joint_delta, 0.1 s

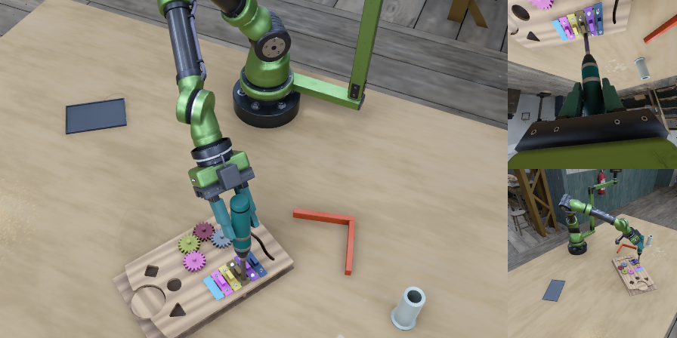R joints 48 37 73 106 -24 34 -46, 473 157 193, 38 54 -76, -84 54 -4, 37. Camera 936 397 993, -57 -26 -78, -42 91 0

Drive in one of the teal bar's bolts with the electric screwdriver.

R437463441472499522566464
